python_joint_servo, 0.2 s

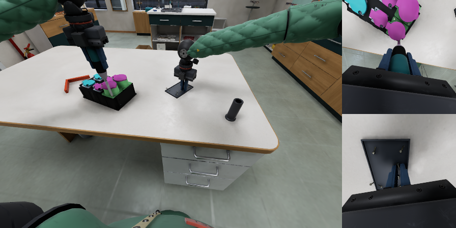R joints 111 23 -117 100 -73 69 95, 758 9 15, 0 0 -100, -42 -91 0, 9. L joints 103 68 -77 126 108 -106 62, 568 334 222, 0 -1 -100, 1 -100 1, 36. Torso joints 433. Base. Camera 141 13 434, 69 8 -72, 12 -99 0
right.servo_j([1.944, 0.401, -2.038, 1.753, -1.280, 1.209, 1.651])
right.gripper.move(0.009)
left.servo_j([1.790, 1.190, -1.346, 2.200, 1.890, -1.855, 1.077])
left.gripper.move(0.036)
torso.move(0.433)
base.move(0.000, 0.000, 0.000)

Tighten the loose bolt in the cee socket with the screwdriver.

right.servo_j([1.943, 0.400, -2.038, 1.753, -1.282, 1.208, 1.652])
left.servo_j([1.788, 1.192, -1.346, 2.200, 1.889, -1.855, 1.074])
left.gripper.move(0.030)
